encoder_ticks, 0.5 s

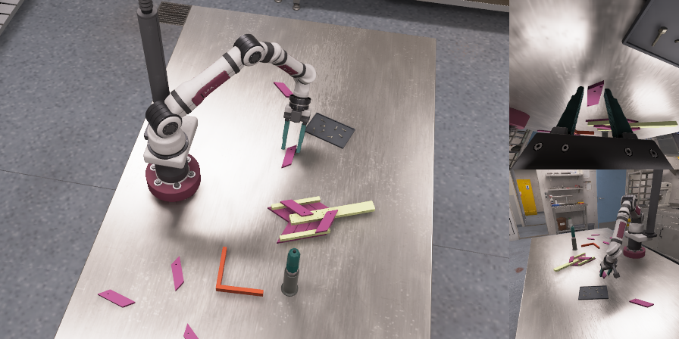R joints -42 59 80 -46 78 129, 344 193 16, -4 -53 -85, 100 -7 0, 39. Camera 445 -1022 1514, -11 59 -80, 98 19 1
1567,2723,2963,1529,2940,3511,39

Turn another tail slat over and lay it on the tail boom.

1568,2724,2962,1528,2941,3509,33
